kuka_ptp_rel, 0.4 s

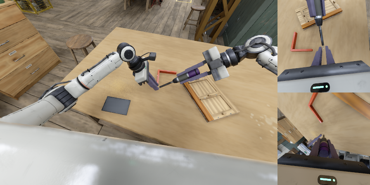R joints 68 53 -69 85 -59 72 69, 497 -153 157, -5 74 -68, -73 -49 -48, 29. L joints 48 18 -50 91 66 -80 147, 486 -39 82, 5 -57 -82, -100 -9 0, 16. Torso joints 337. Base. Camera 140 10 533, 54 8 -84, 14 -99 0

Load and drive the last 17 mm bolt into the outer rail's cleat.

R: PTP_REL {A1 1.84, A2 0.43, A3 0.20, A4 -0.44, A5 0.06, A6 1.98, A7 1.44}
R: GRIP(0.0)
L: PTP_REL {A1 0.22, A2 0.59, A3 0.50, A4 0.85, A5 0.51, A6 -0.71, A7 0.27}
